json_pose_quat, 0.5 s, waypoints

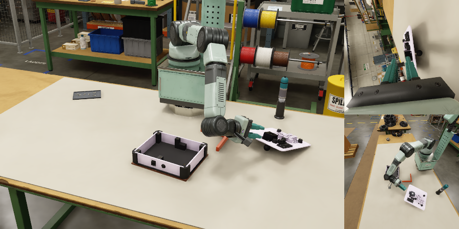R 340 387 119, -71 62 -34, 30 -18 -94, 24. Camera 1645 509 829, -84 -31 -45, -34 94 0
{"arm": {"position": [0.340, 0.387, 0.119], "rotation": [0.529, -0.734, -0.364, 0.220], "gripper": 0.024}}

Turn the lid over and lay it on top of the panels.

{"arm": {"position": [0.321, 0.406, 0.066], "rotation": [0.558, -0.717, -0.348, 0.232]}}
